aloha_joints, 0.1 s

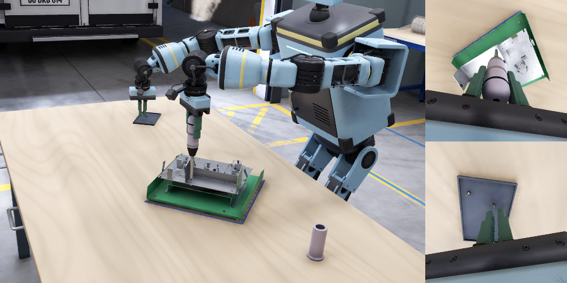R joints 97 54 -102 48 -84 66 -82, 536 -580 794, -2 -7 -100, 97 -22 0, 8. L joints 116 17 -93 54 95 -92 37, 638 164 1003, -2 0 -100, 1 -100 0, 36. Torso joints 448. Base. Camera 1226 1378 1546, -44 -81 -39, -89 45 6
[2.017, 0.302, -1.620, 0.939, 1.653, -1.598, 0.644, 0.33, 1.690, 0.940, -1.788, 0.842, -1.472, 1.159, -1.427, 0.07, 0.448, 0.000, 0.000, 0.000]

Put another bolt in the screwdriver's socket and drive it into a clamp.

[2.018, 0.303, -1.619, 0.940, 1.654, -1.599, 0.645, 0.00, 1.687, 0.938, -1.788, 0.839, -1.472, 1.157, -1.428, 0.16, 0.448, 0.000, 0.000, 0.000]
